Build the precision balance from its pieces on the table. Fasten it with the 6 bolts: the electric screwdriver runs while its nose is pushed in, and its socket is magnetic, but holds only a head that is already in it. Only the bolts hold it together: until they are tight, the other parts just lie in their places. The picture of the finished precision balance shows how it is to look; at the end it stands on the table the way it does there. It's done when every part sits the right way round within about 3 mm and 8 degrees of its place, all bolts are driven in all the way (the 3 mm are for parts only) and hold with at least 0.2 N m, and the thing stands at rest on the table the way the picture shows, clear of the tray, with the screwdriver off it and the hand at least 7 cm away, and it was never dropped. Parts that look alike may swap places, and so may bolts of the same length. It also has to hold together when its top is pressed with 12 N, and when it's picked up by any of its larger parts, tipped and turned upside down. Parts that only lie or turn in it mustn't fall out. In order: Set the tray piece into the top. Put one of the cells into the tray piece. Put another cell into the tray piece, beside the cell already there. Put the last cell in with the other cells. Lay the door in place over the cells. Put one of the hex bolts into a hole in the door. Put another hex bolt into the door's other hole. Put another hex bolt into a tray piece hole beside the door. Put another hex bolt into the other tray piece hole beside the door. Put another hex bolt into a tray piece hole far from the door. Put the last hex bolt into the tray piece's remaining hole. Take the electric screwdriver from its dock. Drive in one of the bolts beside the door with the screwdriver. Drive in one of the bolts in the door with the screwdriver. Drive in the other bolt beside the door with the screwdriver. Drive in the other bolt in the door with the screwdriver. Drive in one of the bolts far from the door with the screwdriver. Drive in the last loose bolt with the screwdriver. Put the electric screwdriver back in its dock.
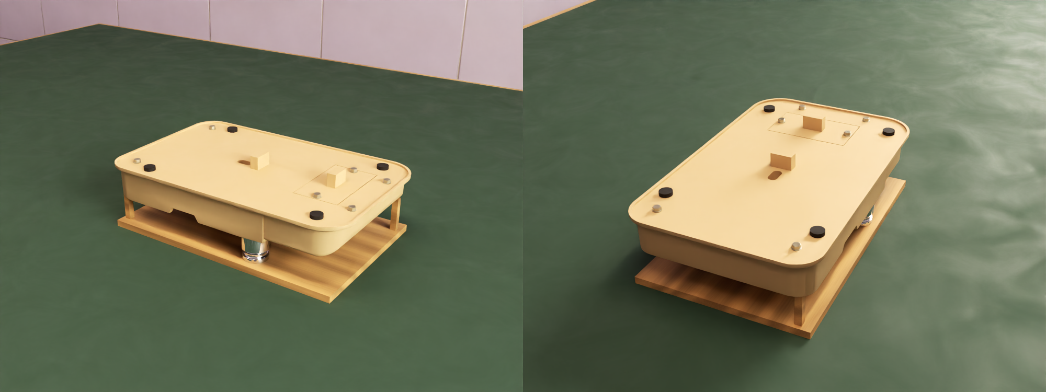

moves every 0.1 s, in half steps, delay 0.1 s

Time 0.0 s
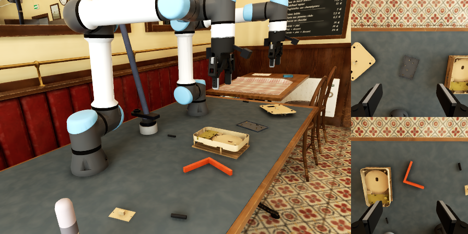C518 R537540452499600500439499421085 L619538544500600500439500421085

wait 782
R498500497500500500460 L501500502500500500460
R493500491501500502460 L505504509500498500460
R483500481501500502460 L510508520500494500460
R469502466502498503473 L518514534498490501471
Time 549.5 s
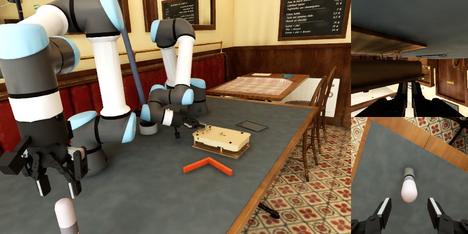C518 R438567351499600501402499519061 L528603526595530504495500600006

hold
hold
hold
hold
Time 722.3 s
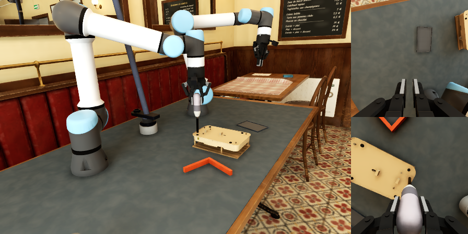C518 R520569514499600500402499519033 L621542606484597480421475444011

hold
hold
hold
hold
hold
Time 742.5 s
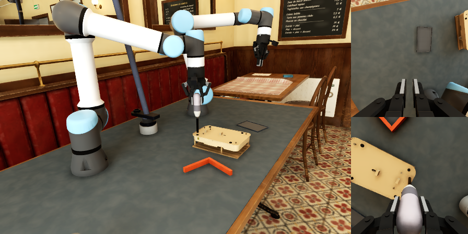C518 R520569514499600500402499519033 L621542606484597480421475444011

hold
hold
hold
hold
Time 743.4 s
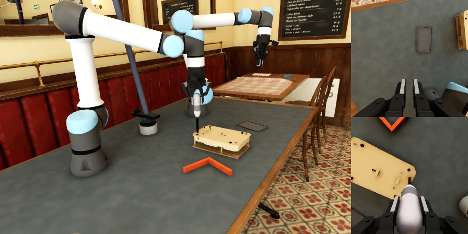C518 R520569514499600500402499519033 L621542606484597480421475444011

hold
hold
hold
hold
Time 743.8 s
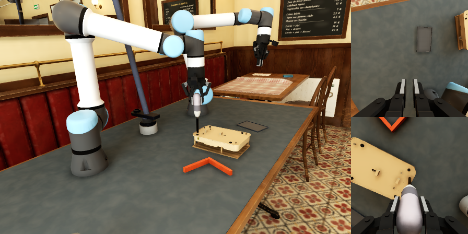C518 R520569514499600500402499519033 L621542606484597480421475444011

hold
hold
hold
hold
hold
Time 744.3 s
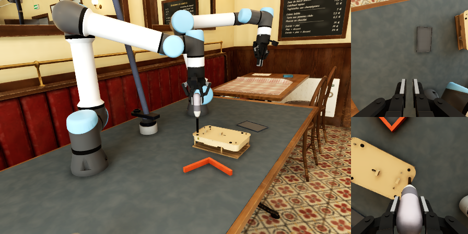C518 R520569514499600500402499519033 L621542606484597480421475444011

hold
hold
hold
hold
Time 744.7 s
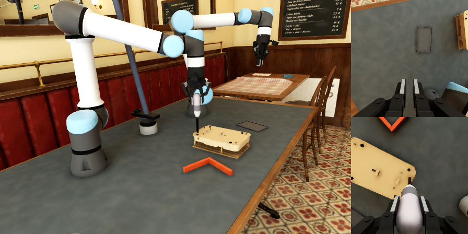C518 R520569514499600500402499519033 L621542606484597480421475444011

hold
hold
hold
hold
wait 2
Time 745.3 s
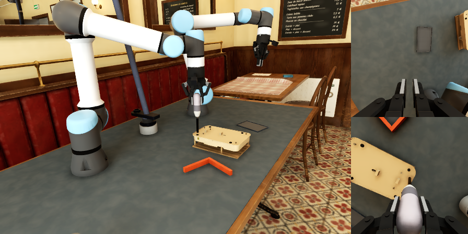C518 R520569514499600500402499519033 L621542606484597480421475444011

hold
hold
hold
hold
hold
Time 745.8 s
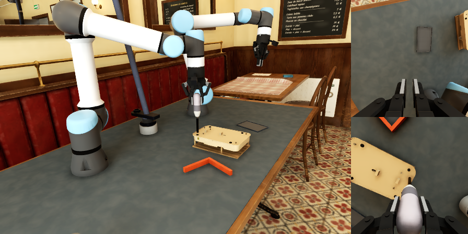C518 R520569514499600500402499519033 L621542606484597480421475444011

hold
hold
hold
hold
hold
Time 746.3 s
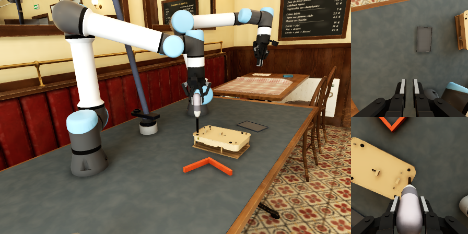C518 R520569514499600500402499519033 L621542606484597480421475444011

hold
hold
hold
hold
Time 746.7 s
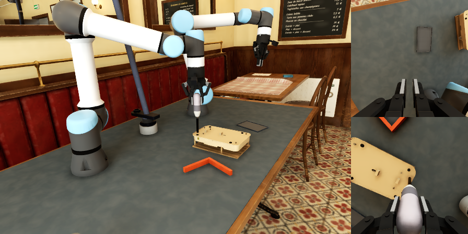C518 R520569514499600500402499519033 L621542606484597480421475444011

hold
hold
hold
hold
hold
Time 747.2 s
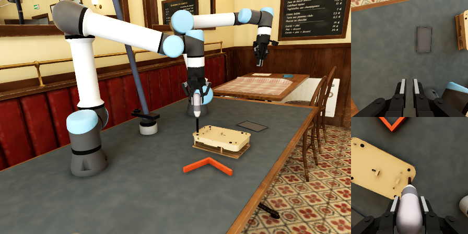C518 R520569514499600500402499519033 L621542606484597480421475444011

hold
hold
hold
hold
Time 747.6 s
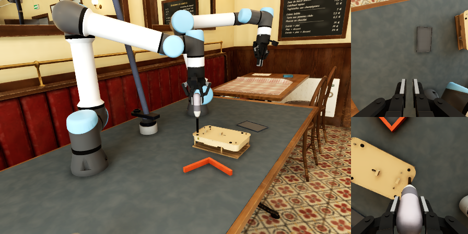C518 R520569514499600500402499519033 L621542606484597480421475444011

hold
hold
hold
hold
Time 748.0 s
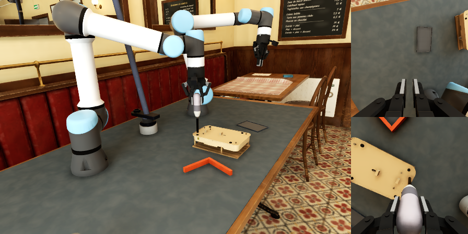C518 R520569514499600500402499519033 L621542606484597480421475444011

hold
hold
hold
hold
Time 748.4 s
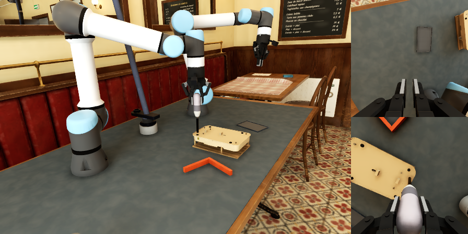C518 R520569514499600500402499519033 L621542606484597480421475444011

hold
hold
hold
hold
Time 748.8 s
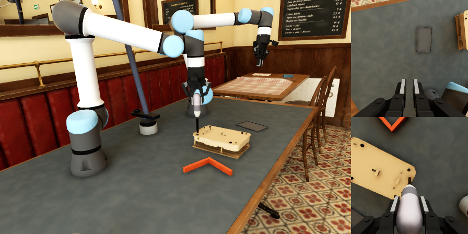C518 R520569514499600500402499519033 L621542606484597480421475444011

hold
hold
hold
hold
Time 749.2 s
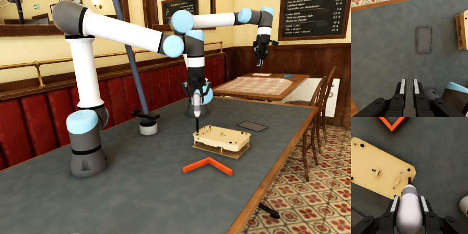C518 R520569514499600500402499519033 L621542606484597480421475444011

hold
hold
hold
hold
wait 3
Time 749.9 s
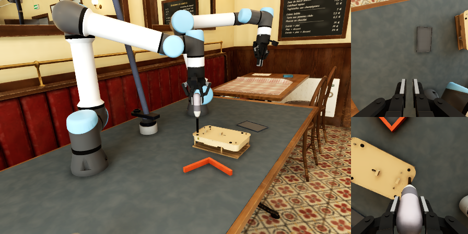C518 R520569514499600500402499519033 L621542606484597480421475444011

hold
hold
hold
hold
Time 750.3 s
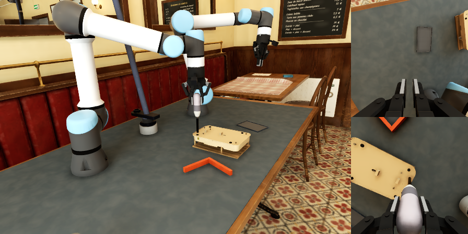C518 R520569514499600500402499519033 L621542606484597480421475444011

hold
hold
hold
hold
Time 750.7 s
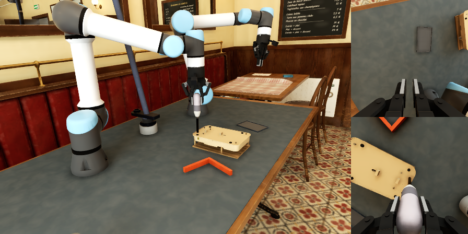C518 R520569514499600500402499519033 L621542606484597480421475444011

hold
hold
hold
hold
